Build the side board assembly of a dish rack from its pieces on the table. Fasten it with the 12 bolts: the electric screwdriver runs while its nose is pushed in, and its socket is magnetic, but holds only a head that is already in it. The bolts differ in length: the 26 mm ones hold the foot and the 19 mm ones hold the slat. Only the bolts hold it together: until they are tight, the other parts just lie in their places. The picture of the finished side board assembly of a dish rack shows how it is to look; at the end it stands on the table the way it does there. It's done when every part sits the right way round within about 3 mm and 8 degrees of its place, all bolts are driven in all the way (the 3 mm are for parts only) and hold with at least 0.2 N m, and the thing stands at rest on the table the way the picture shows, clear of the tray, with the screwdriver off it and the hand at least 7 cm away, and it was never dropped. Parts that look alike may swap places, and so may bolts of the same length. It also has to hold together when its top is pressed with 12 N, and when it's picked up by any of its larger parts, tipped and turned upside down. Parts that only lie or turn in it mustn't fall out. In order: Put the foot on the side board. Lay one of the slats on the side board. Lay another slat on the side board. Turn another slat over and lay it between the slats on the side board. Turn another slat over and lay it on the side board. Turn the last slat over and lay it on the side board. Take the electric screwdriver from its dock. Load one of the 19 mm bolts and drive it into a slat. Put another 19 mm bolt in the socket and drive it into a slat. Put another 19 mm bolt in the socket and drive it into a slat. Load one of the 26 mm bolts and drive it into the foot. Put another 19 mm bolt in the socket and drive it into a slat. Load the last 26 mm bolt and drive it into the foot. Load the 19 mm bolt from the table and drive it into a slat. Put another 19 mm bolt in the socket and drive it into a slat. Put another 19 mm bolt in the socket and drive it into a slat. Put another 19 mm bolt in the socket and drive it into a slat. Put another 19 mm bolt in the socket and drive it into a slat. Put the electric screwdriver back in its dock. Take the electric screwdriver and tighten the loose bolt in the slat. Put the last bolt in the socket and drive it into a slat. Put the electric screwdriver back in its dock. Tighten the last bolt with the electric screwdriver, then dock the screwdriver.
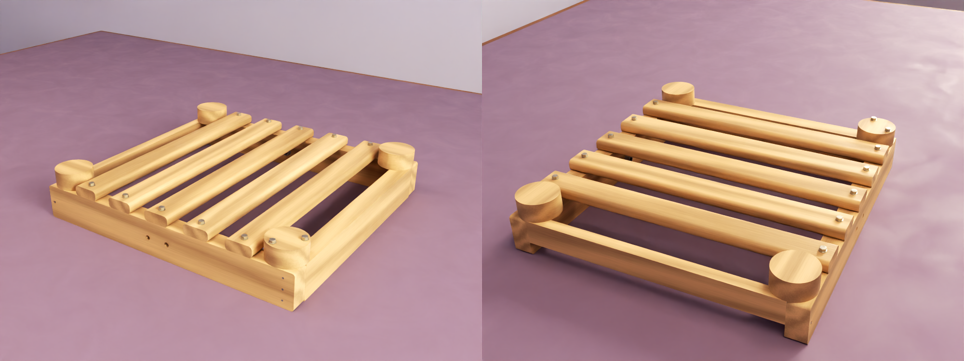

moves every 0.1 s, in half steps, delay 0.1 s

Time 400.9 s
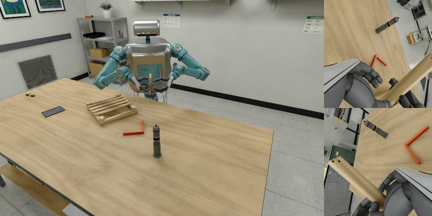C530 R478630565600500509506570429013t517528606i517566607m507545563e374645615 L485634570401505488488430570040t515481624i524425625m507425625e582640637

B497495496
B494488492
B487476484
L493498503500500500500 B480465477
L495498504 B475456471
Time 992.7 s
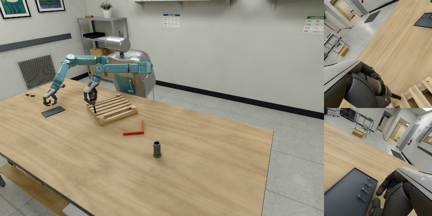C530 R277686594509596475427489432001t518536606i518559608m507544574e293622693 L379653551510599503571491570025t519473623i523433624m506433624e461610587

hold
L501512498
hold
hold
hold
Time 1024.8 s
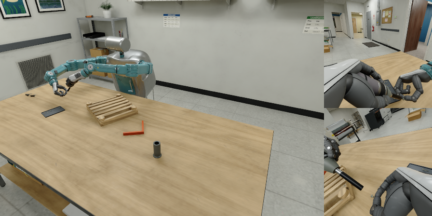C530 R308666607588547500483532407000t517539606i519552608m507545562e290635700 L329640595447574542567506574025t519473623i524433624m505433624e444614589

L491512506
L491510506
R499498502 L492506505
L494504501
L497502501i497516494
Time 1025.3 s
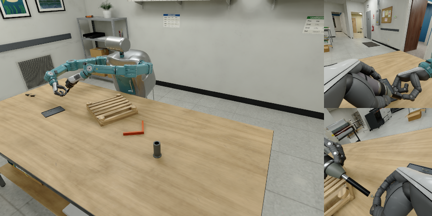C530 R308665607588547500483532407000t517539606i519552608m507545562e290635700 L327643597447574542567506574025t519473623i524433624m505433624e442615590

L499502502
L499500502
Lt500469488
hold
hold
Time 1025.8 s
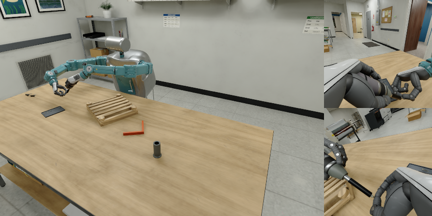C530 R308665608588547500483532407000t517539606i519551608m507545562e290635700 L326644597447574542567506574025t519473623i523433624m505433624e441616590

hold
hold
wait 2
L500498500490512505500
L499500502473532516500
L497500501462544521500
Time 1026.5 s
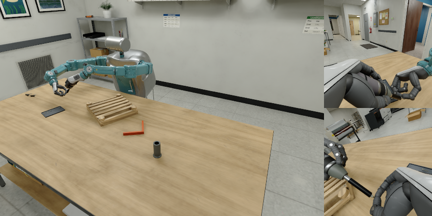C530 R308665608588547500483532407000t517539606i519551608m507545562e290635700 L326644597447574541571512569025t518473623i523433624m505433624e441616590

L497500501459546523500
L499498502460546524500
L501500503460548524500
L502500501469536518500
L502500501485518509500
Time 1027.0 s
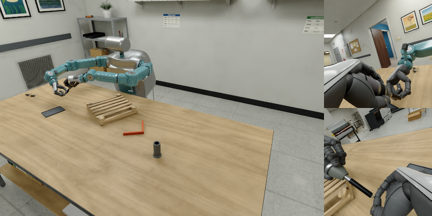C530 R308665608588547500483532407000t517539606i519551608m507545562e290635700 L326644597447577536585546525025t518473623i523433624m505433624e443629587

L502498501505492496500
L503500499524470485500e512440500
L501500498536456478500
R502500501 L498500499541452477500
L497500501543452475500m501514494
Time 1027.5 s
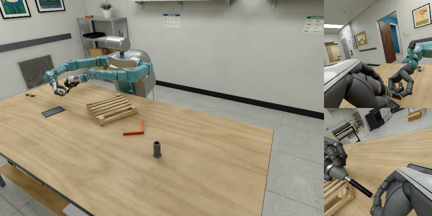C530 R308665608588547500483532407000t517539606i519551608m507545562e290635700 L326644597447576538582533547025t518473623i523433624m505433624e444623588

L497498501543452475500
L498496503540452476500
L499498504540452476500e475464520
L501500503543452475500
L502500501543452475500m500515493
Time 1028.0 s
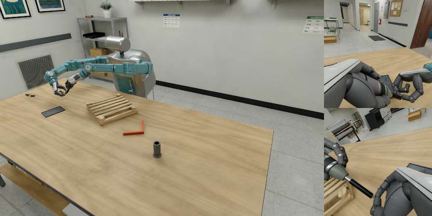C530 R308666608588547500483532407000t517539606i519552608m507545562e290635700 L325644598446572543555492583025t518473623i523433624m505433624e439612592

L502500501540452476500
L502500501540454476500
L500502500531466482500
L498500499514484490500
Rt502504498 L498498499493508503500e503494499
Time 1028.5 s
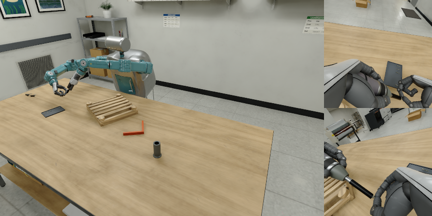C530 R308665608588547500483532407000t517539606i519552608m507545562e290635700 L325645597443568545518456588025t518473623i523433624m505433624e431608597

Re499500497 L499496502473530516500
L499498502461544523500
L502494504457548525500
L501504503459548523500
R499502497 L498502499460548524500
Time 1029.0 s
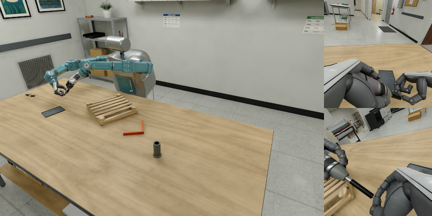C530 R308665608588547500483532407000t518539606i519551608m507545562e290635700 L325644598446572543550486585025t518473623i523433624m505433624e436609594

L503496499472534517500
L507492497487516508500
R500500500 L508488495496504502500
L509488494
L512484493
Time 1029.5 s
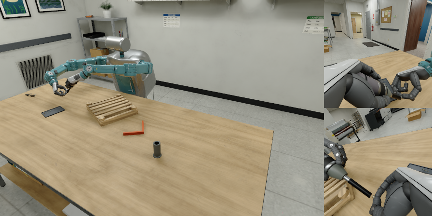C530 R308665607588547500483532407000t518539606i519551608m507545562e290635700 L326643597447574542567506574025t518473623i523433624m505433624e441613591

L513484492
Rt500505497 L514482490
L516482487
L512484489
L506492494
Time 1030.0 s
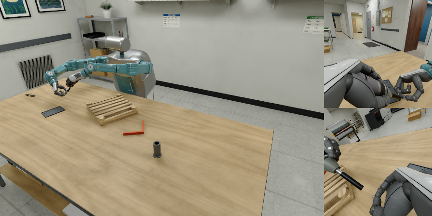C530 R308665607588547500483532407000t518539606i519551608m507545562e290635700 L330639594447574541567506574025t518473623i523433624m505433624e445612590

hold
hold
hold
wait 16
Ri501497499
hold
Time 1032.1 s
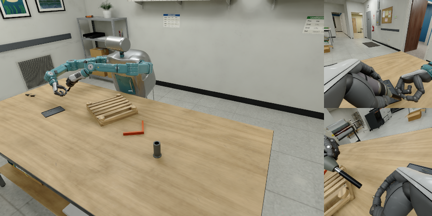C530 R308665607588547500483532407000t518539606i519551608m507545562e290635700 L330639594447574542567506574025t518473623i523433624m505433624e445612590

hold
Ri500497498
hold
hold
hold
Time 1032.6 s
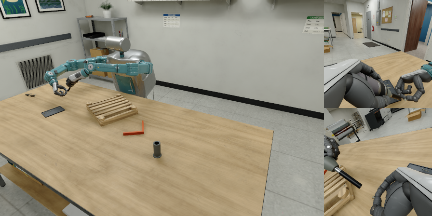C530 R308665607588547500483532407000t517539605i519552608m507545562e290635700 L330639594447574542567506574025t518473623i523433624m505433624e445612590

hold
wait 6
Rt502504498i501496497
hold
hold
Rt501504498
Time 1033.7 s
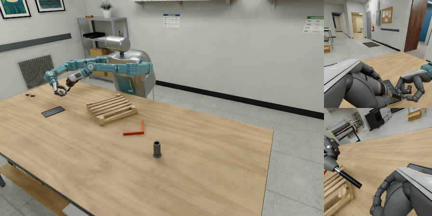C530 R308665607588547500483532407000t518539605i519552608m507545562e290635700 L330639594447574542567506574025t518473623i523433624m505433624e445612590

hold
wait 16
L499500502
L491506506
L485512512
L483514515
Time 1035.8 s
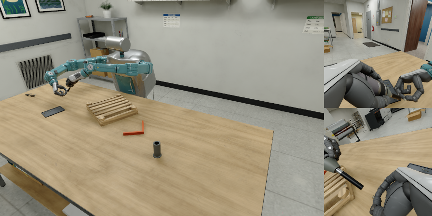C530 R308665607588547500483532407000t518539605i519552608m507545562e290635700 L329640595447574542567506574025t518473623i523433624m505433624e445612590

L485510512
L489508510
L491508506
L493508503
L496506502
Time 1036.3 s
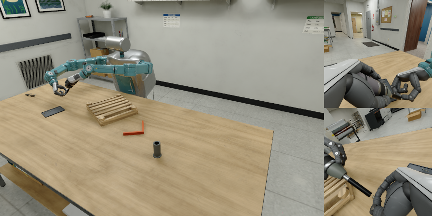C530 R308665607588547500483532407000t518539605i519552608m507545562e290635700 L326643597447574542567506574025t518473623i523433624m505433624e441614591

L498504503
L498502503
Li499516495
Rt500504499i501495497 L500500500
Lt500469487i498516495
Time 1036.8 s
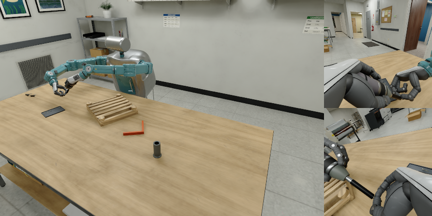C530 R308665607588547500483532407000t518539605i519552608m507545562e290635700 L325644598447574542567506574025t518473623i524433624m505433624e440614591

L500498500
hold
hold
hold
hold
L500498500492510505500
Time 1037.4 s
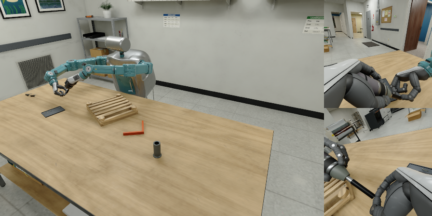C530 R308665607588547500483532407000t518539606i519552608m507545562e290635700 L325644598447574542567506574025t518472623i524433624m505433624e440614591

L499500502474530514500e510516492
L497500501462544521500
L497498501460548524500
L499498502460548524500
L501498503460548524500t501469487
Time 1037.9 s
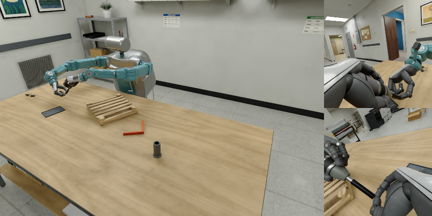C530 R308666608588547500483532407000t517539606i519552608m507545562e290635700 L324644598448576538583534545025t518473623i524433624m505433624e442620589

L502500501468536520500
L502500501483518511500
Rt501504497 L502500501504496498500
L501500498524472485500
L501500498536458478500e507418504
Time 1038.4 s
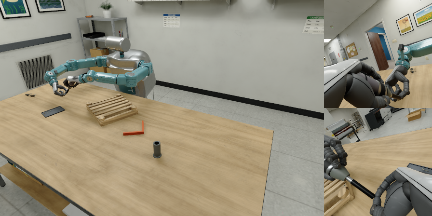C530 R308666607588547500483532407000t517539606i519552608m507545562e290635700 L325645598447577536585546526025t518472623i524433624m505433624e442631588

Rt501504498 L498500499540452476500
L498500499541452474500
Ri501496498 L497500501541452474500
Ri500496498 L499500502540452476500
L499500504540452476500
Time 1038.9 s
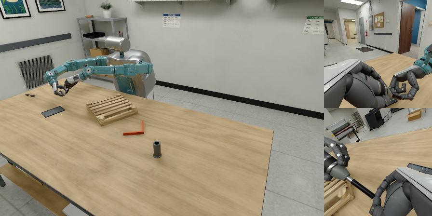C530 R308666608588547500483532407000t518539606i520552608m507545562e290635700 L324644598447574542570510571025t518472623i524433624m505433624e440614591

L501500503540450476500
L502500504541452474500e469470525
L502502504541452474500t502469487
L503502502540452476500
L502502501532462480500
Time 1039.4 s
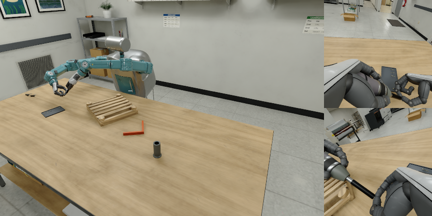C530 R308666608588547500483532407000t518539606i519551608m507545562e290635700 L325645598444570544531468590025t518472623i524433624m505433624e434606596

R500498500 L500502500517482489500
L498500499496506502500
L499498502475530512500
L499498502462542521500
L499498502459546523500e533512479
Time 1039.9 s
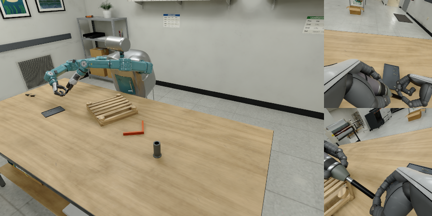C530 R308666608588547500483532407000t518539606i519551608m507545562e290635700 L325645598444570545532468589025t518472623i524433624m505433624e432606597

L500500500459548523500
L500500500459548523500
L502498501469538518500
L503496499485518509500
L504494498e507494500
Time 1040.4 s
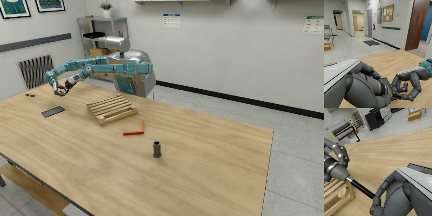C530 R308665607588547500483532407000t518539606i519551608m507545562e290635700 L325644598447574542567506574025t519472623i524433624m505433624e440612592

L507490497
L510486495
L513484492
L515480488
L515478484
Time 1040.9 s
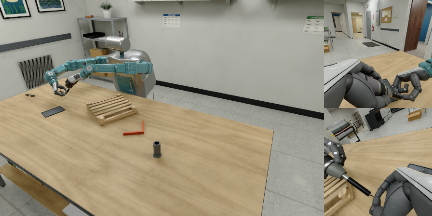C530 R308665607588547500483532407000t518539606i519551608m507545562e290635700 L327642597447574541567506574025t519472623i524433624m505433624e442611591

Rt500505497i501496498 L512484486
Rt500505498i501496498
hold
L502498501
hold
hold
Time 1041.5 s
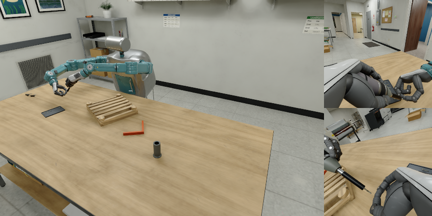C530 R308665608588547500483532407000t518540606i520550607m507545562e290635700 L329640594447574541567506574025t519472623i524433624m505433624e444610591

hold
hold
hold
hold
hold
hold
hold
Li497517494
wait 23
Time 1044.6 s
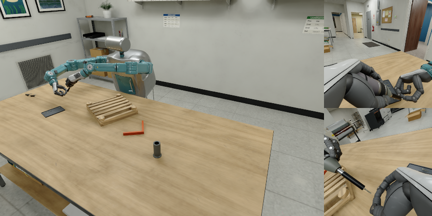C530 R308665608588547500483532407000t518540606i520550607m507545562e290635700 L329640594447574541567506574025t519472623i523433624m505433624e444610591

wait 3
R500500500 L501496498
R496500499 L504494498
R490498501t500504498i500497498m500500501 L510490495498500499500
R481494500502502504500t500505498 L518486490496502495500
R472494499506504509500t500504498 L528484483493502488500
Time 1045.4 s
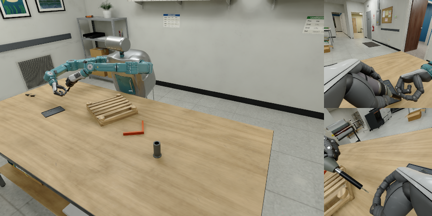C530 R307665608588547500483532407000t518540606i520550607m507545563e290635699 L330639594447574541567506574025t519472623i523433624m505433624e445610590

R466498494511510517500t500502499i500500499m500499503 L541484474489502481500
R464502489515516524500t500499499i500503500m500497505 L552484467485502476500
R464504481519524534500t500495500i499508500m499499509 L562484460479504470500e522466507
R465506477520530539500i499507501 L568488454476504463500
R465510477520534542500 L572496452474504459500
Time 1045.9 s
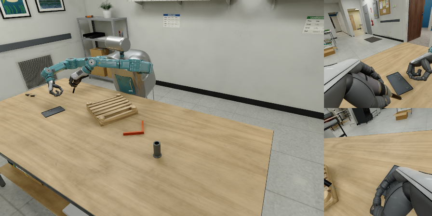C530 R298666605578562496466537414000t518539606i519554607m507543569e291629697 L342636586463587532569503572025t519472623i523433624m505433624e450605591

R468516476519538541500m500500502 L568504454474504456500
R469516478516540541500m500500502 L562512457476504460500
R469518478513540539500e517454478 L555520464479504467500e503482509
R470520476510542540500 L546526470483504472500
R472522477506544538500 L536526478485502478500t501470488
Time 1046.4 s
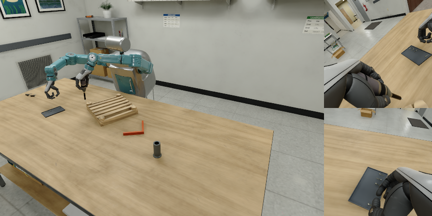C530 R288671598548587486428530438001t518535606i518559608m506543574e294617693 L360639574497599512571494570025t519472623i523432624m505433624e452599593

R474522478502546537500 L523524486490502486500
R474524481500544536500e525494454 L514520493495502492500
R479530481498540532500 L505518496
R483536486498534525500e516528460 L501512498
R487536491498524518500
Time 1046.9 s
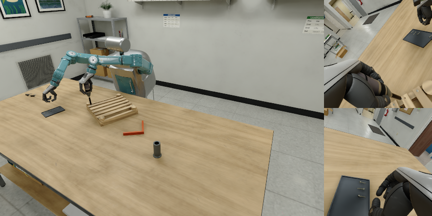C530 R280678592510597477404504472001t518535606i518559608m506543574e300613682 L367645569509599505571490569025t519472623i523433624m505433624e453599593

R491534496498516511500
R497528498 L499500502
R498518499
hold
R502502501
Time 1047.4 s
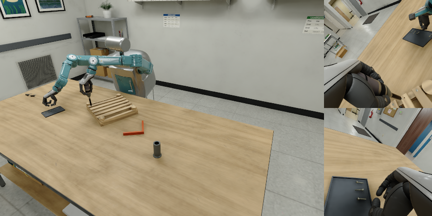C530 R277685591499597475401495485001t518535606i518559608m506543574e302619677 L367646570509599505571490569025t519472623i523432624m505433624e453599593

hold
hold
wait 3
Li498517494
hold
hold
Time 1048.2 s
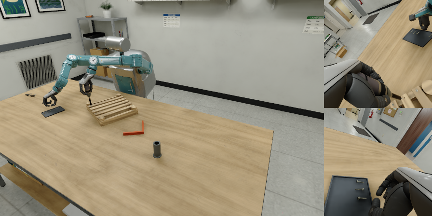C530 R277686591499597475401495485001t518535606i518559608m506543574e302619677 L367646570509599505571490569025t519472623i524433624m505433624e453599593

hold
hold
hold
hold
hold
hold
hold
Lt500470488
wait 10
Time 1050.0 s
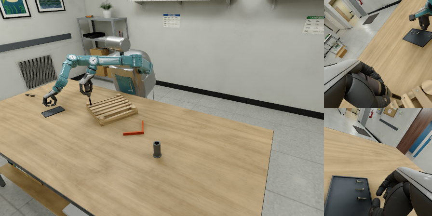C530 R277686591499597475401495485001t518535606i518559608m506543574e302619677 L367646570509599505571490569025t518472623i524433624m505433624e453599593

hold
hold
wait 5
L495500504
L493504507
L494508506
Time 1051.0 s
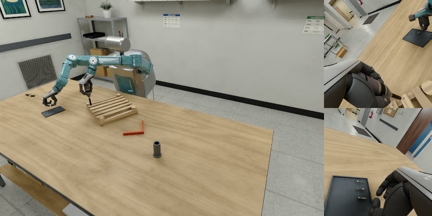C530 R277686591499597475401495485001t518535606i518559608m506543574e302619677 L366646570509600505571490569025t518472623i524433624m505433624e453599593

L499508502
L500504500
L501502498
L499502497
L499504497
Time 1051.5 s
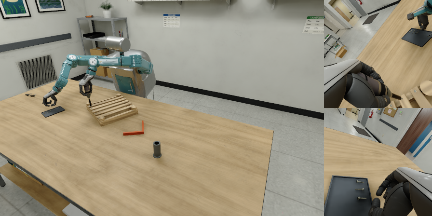C530 R277686591499597475401495485001t518535606i518559608m506543574e302619677 L366648570509599505571490569025t518472623i524433624m505433624e452600592

L500504500
hold
L500504500
hold
hold
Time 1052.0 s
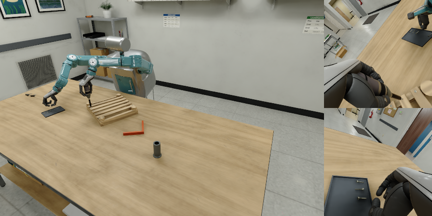C530 R277686591499597475401495485001t518535606i518559608m506543574e302619677 L365649570508600505571491569025t518472623i524433624m505433624e452600592

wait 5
L500500500500498500500
L501496503500494500500
L501492503
L501490503t501470488
hold
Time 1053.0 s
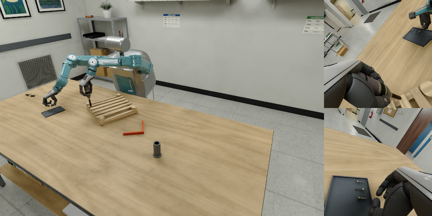C530 R277686591499597475401495485001t518535606i518559608m506543574e302619677 L366648570509599505569490571025t518472623i524433624m505433624e452600593

L498498499
L499502497
hold
L501502498
L500502500
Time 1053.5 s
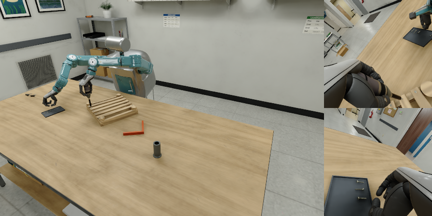C530 R277686591499597475401495485001t518535606i518559608m506543574e302619677 L366648570508600505570490571025t518472623i524433624m505433624e452600593

hold
L500500500
hold
hold
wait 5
L500502500
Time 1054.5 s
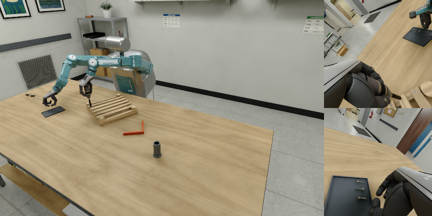C530 R277686591499597475401495485001t518535606i518559608m506543574e302619677 L366649570508600505570490571025t518472623i524433624m505433624e452600592

L500508500
L502510501
L503506502
L501502503
L497500501
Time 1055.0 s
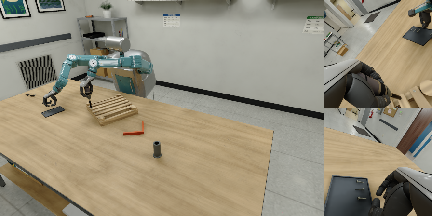C530 R277686591499597475401495485001t518535606i518559608m506543574e302619677 L366651570508600505570491571025t518472623i524433624m505433624e452601592

L497500498
L502500497
L503500499
L499500504
L498500503
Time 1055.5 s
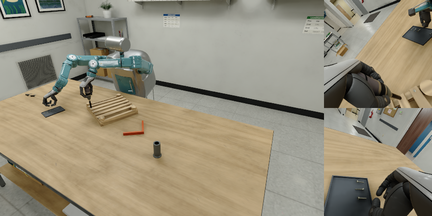C530 R277686591499597475401495485001t518535606i518559608m506543574e302619677 L366652570508600505570490571025t518472623i524433624m505433624e452601592

L497500498
L499500497
L502500501
L502502501
L500504500
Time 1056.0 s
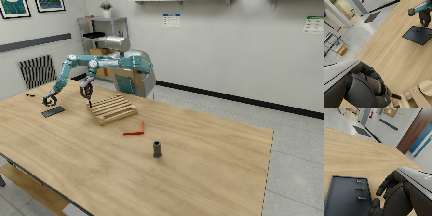C530 R277686591499597475401495485001t518535606i518559608m506543574e302619677 L365652570508600505570490571025t518472623i524433624m505433624e452602592

L500508500
L500512500
L501514498e499498502
L501514498
hold
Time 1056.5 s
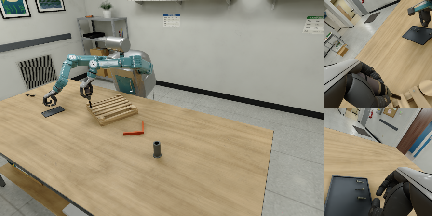C530 R277686591499597475401495485001t518535606i518559608m506543574e302619677 L365653570508600505570491571025t518473623i524433624m505433624e452601592

R498496499499500502500 L500512500m500514494
hold
hold
hold
Lm501514494
